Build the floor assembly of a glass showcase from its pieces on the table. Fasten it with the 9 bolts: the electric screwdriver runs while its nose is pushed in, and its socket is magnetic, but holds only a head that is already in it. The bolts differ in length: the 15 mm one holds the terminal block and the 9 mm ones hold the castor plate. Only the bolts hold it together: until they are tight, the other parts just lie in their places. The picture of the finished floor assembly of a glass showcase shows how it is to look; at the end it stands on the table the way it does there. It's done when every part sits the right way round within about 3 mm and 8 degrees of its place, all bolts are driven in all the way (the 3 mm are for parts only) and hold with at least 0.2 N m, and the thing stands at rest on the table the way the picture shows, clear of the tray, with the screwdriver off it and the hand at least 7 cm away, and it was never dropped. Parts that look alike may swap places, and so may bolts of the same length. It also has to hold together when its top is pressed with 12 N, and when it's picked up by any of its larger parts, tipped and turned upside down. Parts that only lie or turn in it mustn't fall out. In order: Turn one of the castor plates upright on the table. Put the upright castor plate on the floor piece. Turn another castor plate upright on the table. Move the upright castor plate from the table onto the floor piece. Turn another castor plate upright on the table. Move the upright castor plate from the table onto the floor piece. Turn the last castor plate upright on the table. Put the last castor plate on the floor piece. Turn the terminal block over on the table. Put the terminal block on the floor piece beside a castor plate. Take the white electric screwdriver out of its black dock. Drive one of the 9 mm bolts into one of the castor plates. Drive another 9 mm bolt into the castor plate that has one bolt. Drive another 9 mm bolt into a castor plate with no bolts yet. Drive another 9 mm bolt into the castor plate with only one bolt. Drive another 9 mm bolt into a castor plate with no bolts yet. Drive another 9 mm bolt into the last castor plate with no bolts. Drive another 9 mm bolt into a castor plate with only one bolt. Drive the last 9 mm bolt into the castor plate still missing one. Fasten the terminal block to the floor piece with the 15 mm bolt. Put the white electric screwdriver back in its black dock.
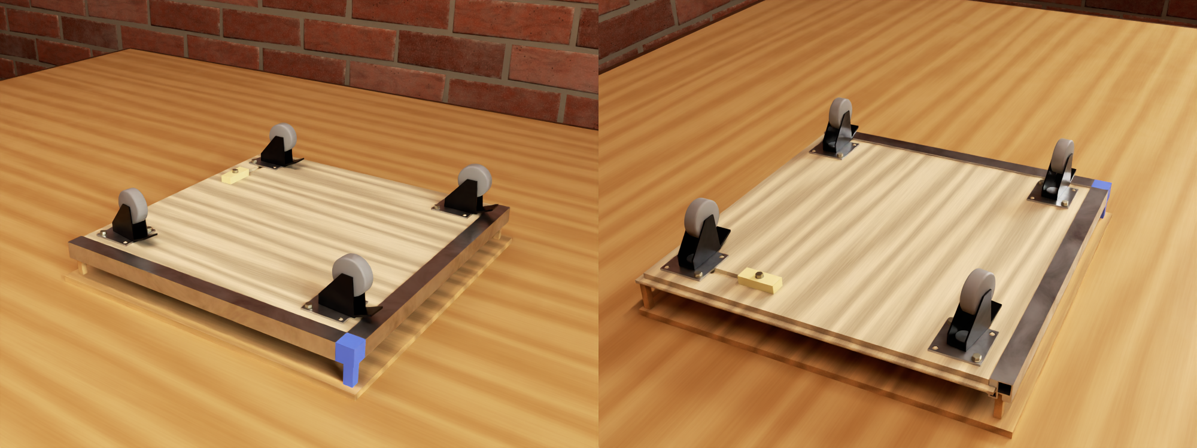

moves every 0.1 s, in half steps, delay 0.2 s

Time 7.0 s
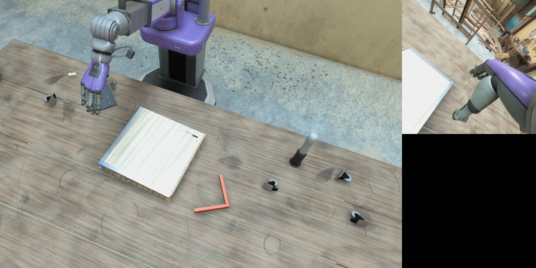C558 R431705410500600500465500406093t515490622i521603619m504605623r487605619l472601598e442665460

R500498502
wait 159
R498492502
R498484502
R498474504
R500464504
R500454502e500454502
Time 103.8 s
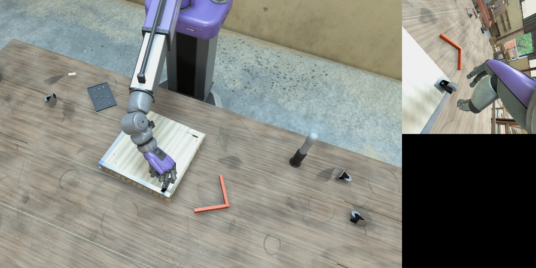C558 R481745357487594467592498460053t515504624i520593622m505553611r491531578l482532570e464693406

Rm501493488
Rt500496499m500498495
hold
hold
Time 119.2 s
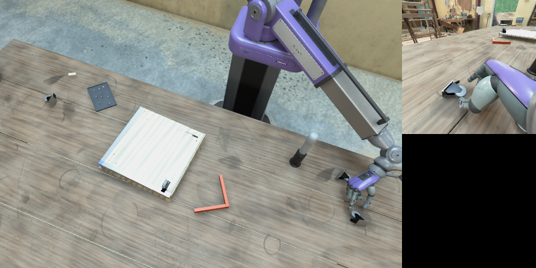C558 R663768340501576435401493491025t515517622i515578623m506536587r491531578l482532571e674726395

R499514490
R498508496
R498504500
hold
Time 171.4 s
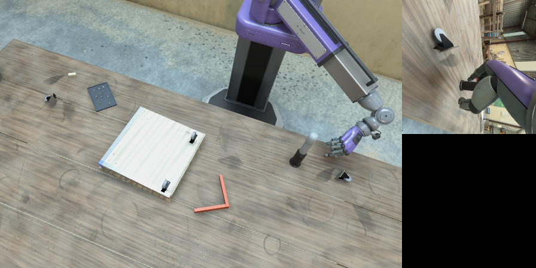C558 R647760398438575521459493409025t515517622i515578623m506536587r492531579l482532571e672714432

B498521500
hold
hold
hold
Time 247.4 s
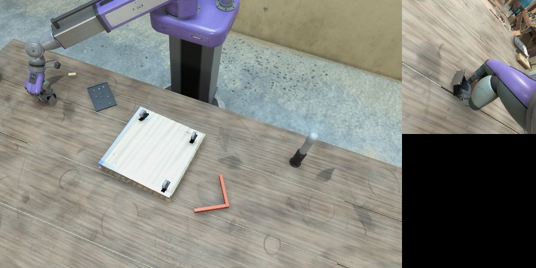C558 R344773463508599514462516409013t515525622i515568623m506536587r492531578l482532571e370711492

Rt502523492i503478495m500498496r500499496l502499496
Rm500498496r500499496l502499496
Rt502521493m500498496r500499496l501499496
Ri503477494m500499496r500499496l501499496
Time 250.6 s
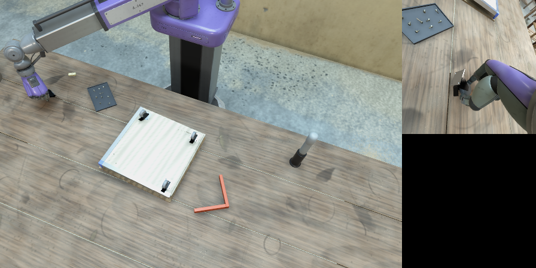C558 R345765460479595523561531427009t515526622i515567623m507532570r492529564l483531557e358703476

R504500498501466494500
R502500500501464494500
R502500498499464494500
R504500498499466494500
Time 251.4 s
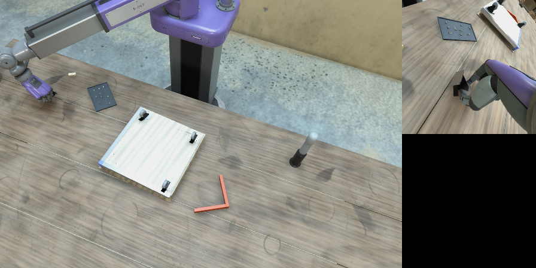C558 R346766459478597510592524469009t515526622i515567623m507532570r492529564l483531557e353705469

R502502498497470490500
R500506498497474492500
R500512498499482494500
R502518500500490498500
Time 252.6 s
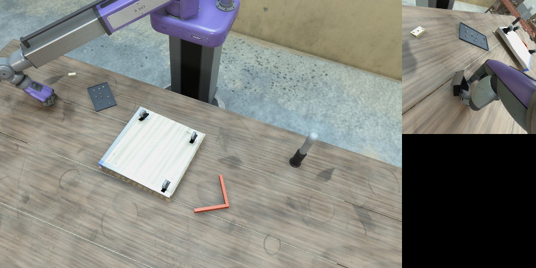C558 R346773457485599502599516496009t515526622i515567623m507532570r492529564l483531557e349712465

hold
R500498502t502517495i503482496
Rt501506498i501493499
Rt500499500i500501500r500499500
Rr500500499
Ri500501500r500501500
Rt500499500r500501500
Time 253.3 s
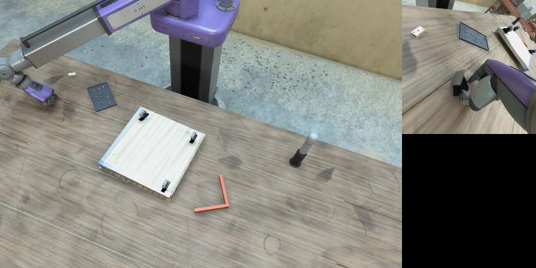C558 R346773457485599502599516495011t515524622i515569623m507532570r492528565l483531557e348712465

Rt500498500i500502500
Rt500494500i500506500m500500503r500500503l500500502
Rt500493500i500508500m500499507r500499505l500500508
Rt500495500m499502510r500499506l500500505
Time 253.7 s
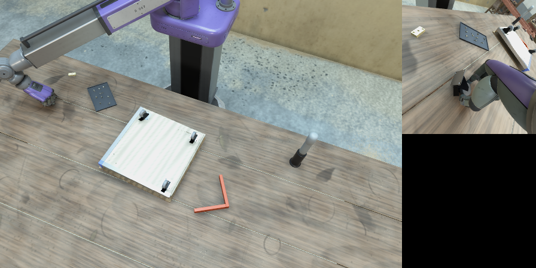C558 R346773457485599502599516495014t515523622i515571623m507532570r492529565l483531557e348712465

Rm500502507r499502508l499500508
Rm500501504l499501505
Rm500501503r499502505
Rm500501503l500501502
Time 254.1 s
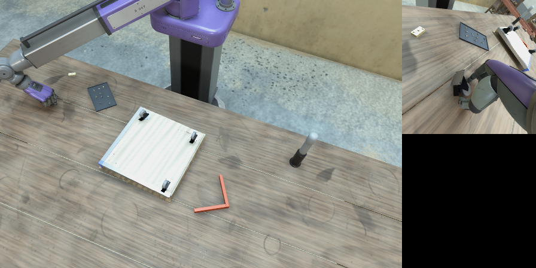C558 R346773457485599502599516495024t515517622i515578623m507534579r492529574l482531565e348712465

Rm500501503r500501502l500501504
Rm500501503
Rm499501503
Rm499501503
Rm500501502
R502494500m500501502
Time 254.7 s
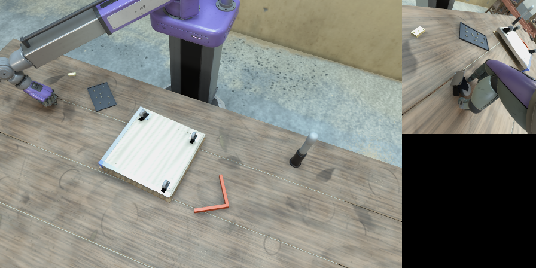C558 R346773457485599502599516495025t515517622i515578623m506535585r491532578l482533570e348712465

R502490500m500501501
R504480500
R506470501
R506460499
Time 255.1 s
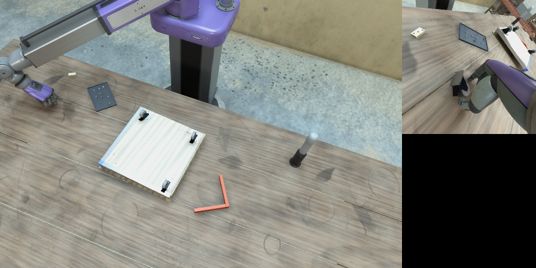C558 R347770457485599502599516495025t515517622i515578623m506536587r491532578l482533570e349710465

R506452495
R504454480
R501464466
R497474464
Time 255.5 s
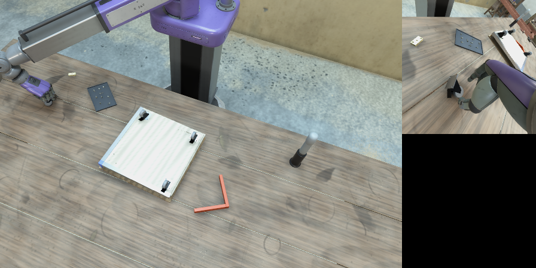C558 R348761455485599502599516495025t515517622i515578623m506536587r491532578l482533570e350703463

R498484474
R499492486
hold
hold
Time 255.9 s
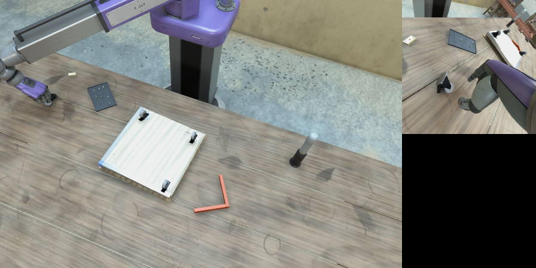C558 R347758449485599502599516495025t515517622i515578623m506536587r491532578l482533570e349699458

hold
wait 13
R500496500502504502500
R500494500508508505500
R502492498513512507500
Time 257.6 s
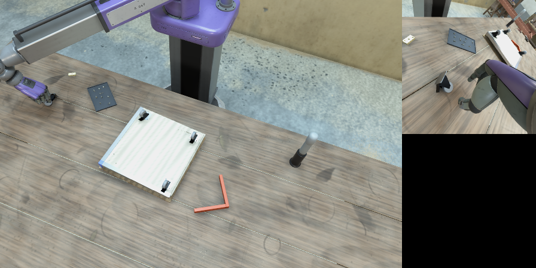C558 R347758449484599503599516494025t515517622i515578623m506536587r491532578l482533570e349699458

R502492498517516511500
R504492498519520514500
R504492498519522514500
R502492498519524514500
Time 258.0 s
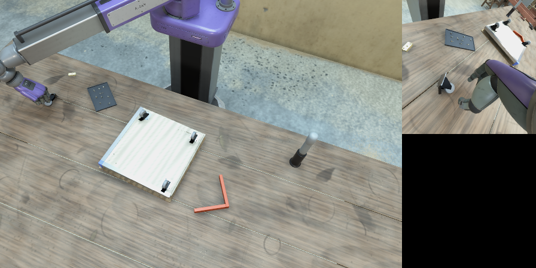C558 R347756449478596517596524486025t515517622i515578623m506536587r491532578l482533570e352698454

R500494498519524516500
R502494498519522516500
R504494498519522516500
R504494500517524515500
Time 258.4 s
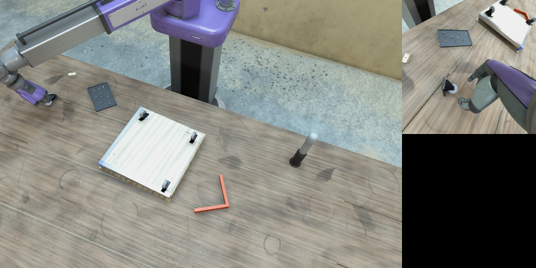C558 R347755450473590534589537474025t515517622i515578623m506536587r491532578l482533570e356696450

R504494500517524517500
R504496500515522517500
R504496500513522517500
R504496500508522523500
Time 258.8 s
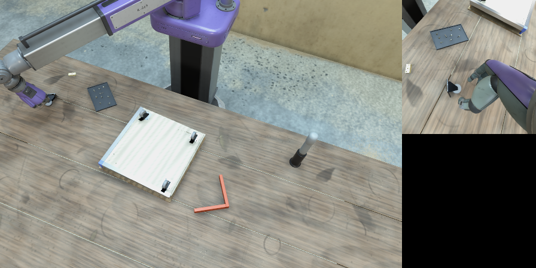C558 R347754450470581550578551465025t515517622i515578623m506536587r491532578l482533570e359696446

R504496500504522528500
R504498500501520530500
R504498502500518528500
R504498502498520528500
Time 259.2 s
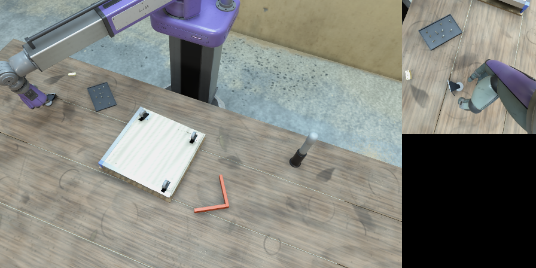C558 R348753450464572559560566456025t515517622i515578623m506536587r491532578l482533570e366695445

R502498500500520526500
R502498498502522524500
R500498500502524522500
R500498500504526518500
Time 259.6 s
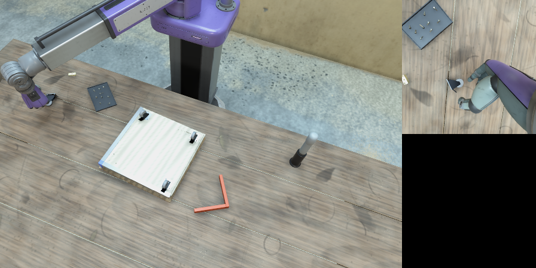C558 R348753450461565565539576448025t515517622i515578623m506536587r491532578l482533570e373695445

R500500500507526517500
R500500500511526513500
R500498500513528511500
R498500500515530509500
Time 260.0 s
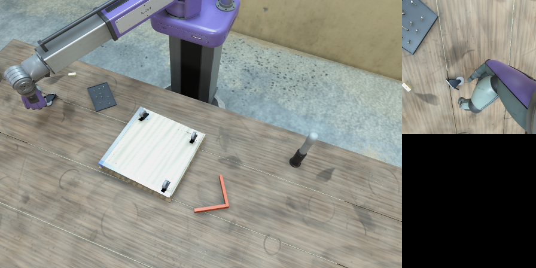C558 R348753451467556576519583447025t515517622i515578623m506536587r491532578l482533570e375697442

R498502500515530509500
R500500500511526515500
R502498500506522521500
R502500502502522524500
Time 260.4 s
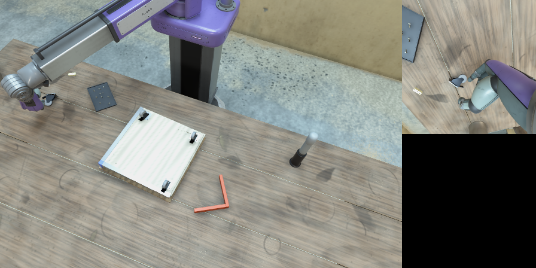C558 R348753451481546587501588453025t515517622i515578623m506536587r491532578l482533570e373700436

R500502502500520526500
R500500502500520526500
R500500502500520526500
R500500504498520528500
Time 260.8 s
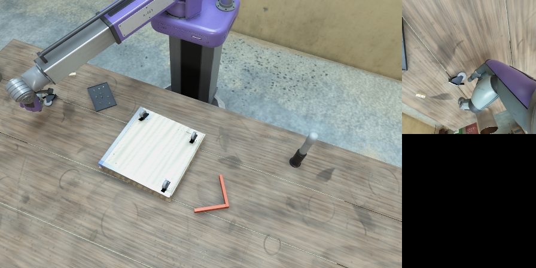C558 R348753451487542590477587456025t515517622i515578623m506536587r491532578l482533570e376702435

R502500504498518528500
R502500502498518528500
R502500502496518528500
R500500504496516528500
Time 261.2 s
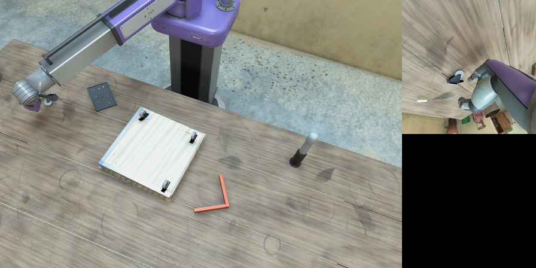C558 R348754451492541591453579460025t515517622i515578623m506536587r491532578l482533570e380704434

R500500504494516528500
R502502502494516528500
R502502502494516528500
R502502502492514527500
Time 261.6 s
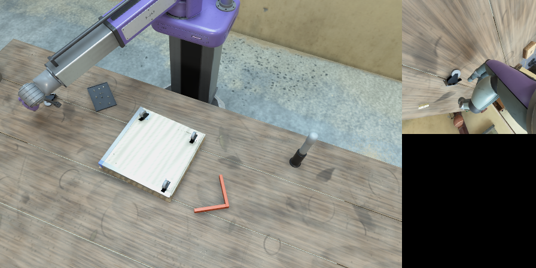C558 R348754452495543590433565465025t515517622i515578623m506536587r491532578l482533570e385706435

R504502502491514529500
R504502504489514529500
R502502504489512529500
R502502504489512529500
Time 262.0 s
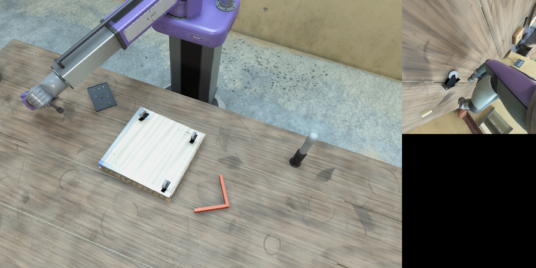C558 R349755452495548588417547469025t515517622i515578623m506536587r491532578l482533570e389709435

R502504502488512529500
R502504502488510527500
R504506504488510527500
R502506504486508529500
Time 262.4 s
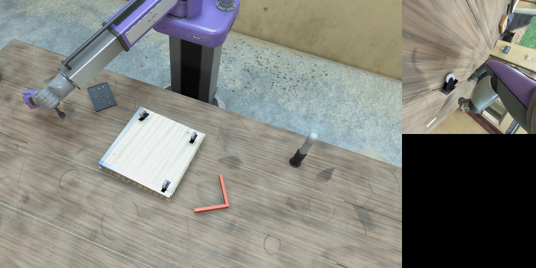C558 R349756452492554584407526474025t515517622i515578623m506536587r491532578l482533570e394712437

R502506504484508529500
R504508504484508527500
R504510504486506525500
R502508504488504519500
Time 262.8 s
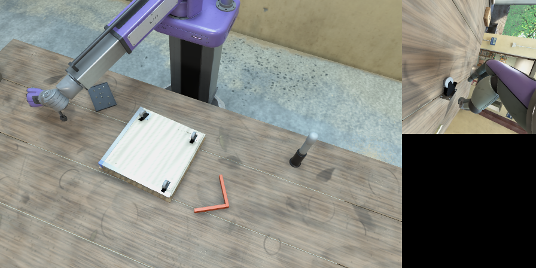C558 R349758453485561578402503479025t515517622i515578623m506536587r491532578l482533570e399716439

R502504502493502513500
R502502502
hold
hold
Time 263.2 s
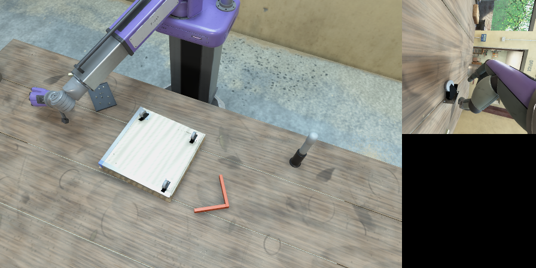C558 R349760453480563575402492481025t515517622i515578623m506536587r491532578l482533570e402719441

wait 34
R498504498498500500500
R496514496
R494528496
R494538498
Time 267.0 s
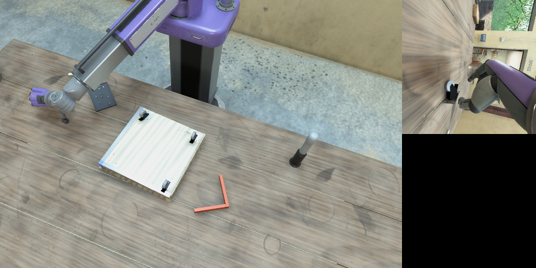C558 R349761453480564574402492481025t515517622i515578623m506536587r491532578l482533570e402720440

R494540505498500500500
R495534516
R496526520
R498520518
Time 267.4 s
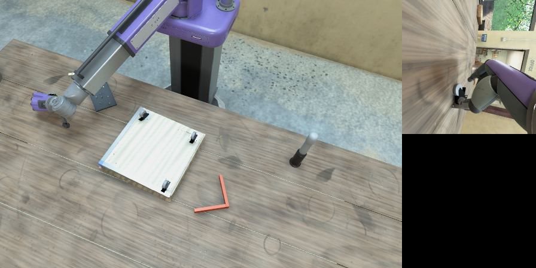C558 R347769453480564574402492481025t515517622i515578623m506536587r491532578l482533570e400727441

R499512512
R499506508
R500502504
hold
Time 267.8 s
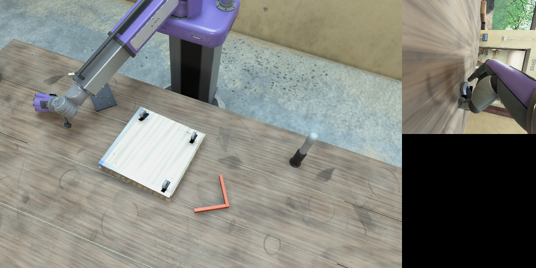C558 R347773456480564574402492481025t515517622i515578623m506536587r491532578l482533570e400730443

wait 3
Rt500501500i500498500
Rt500504500i500495500
hold
Rt500504500i500495500
Rt500503500i500495500
